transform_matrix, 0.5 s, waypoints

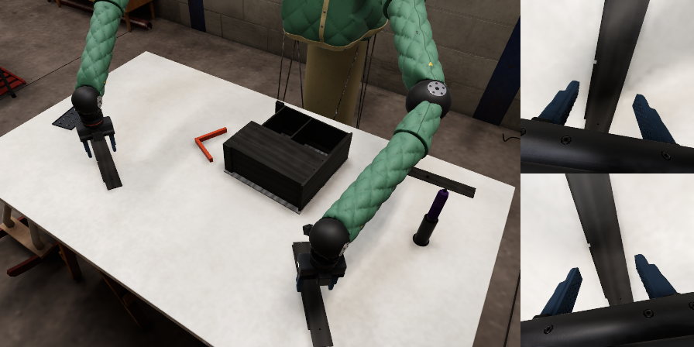R 952 -397 821, 5 -3 -100, -86 51 -6, 71. L 1016 470 820, 4 -4 -100, -62 79 -6, 72. Base. Camera 1524 628 1758, -59 -38 -71, -54 84 0
right matrix: -0.513 -0.857 0.050 0.952 -0.858 0.512 -0.034 -0.397 0.003 -0.061 -0.998 0.821; gripper: 0.071
left matrix: -0.787 -0.615 0.036 1.016 -0.616 0.786 -0.043 0.470 -0.001 -0.056 -0.998 0.820; gripper: 0.072
base: 0.000 0.000 0.000

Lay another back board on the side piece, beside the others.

right matrix: -0.506 -0.861 0.048 0.954 -0.863 0.504 -0.033 -0.394 0.004 -0.058 -0.998 0.783; gripper: 0.057
left matrix: -0.787 -0.615 0.036 1.017 -0.616 0.786 -0.043 0.470 -0.001 -0.056 -0.998 0.819
